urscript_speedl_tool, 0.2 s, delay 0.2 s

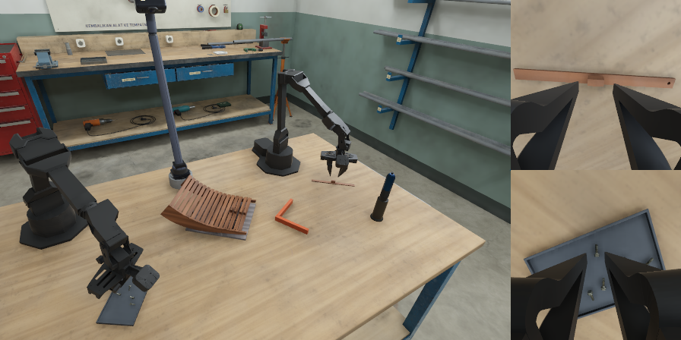R -346 710 486, -20 98 7, 36 1 93, 17. L 379 704 1068, 0 100 0, 99 0 -15, 32. Camera 751, 2 54 84, 100 -4 0

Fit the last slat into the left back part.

speedl(in_tool([0.000, 0.000, 0.000, 0.00, 0.00, 0.00]), a=5) # right
rq_move(191) # right
speedl(in_tool([-0.001, 0.003, 0.029, 0.01, -0.02, -0.03]), a=5) # left
rq_move(132) # left
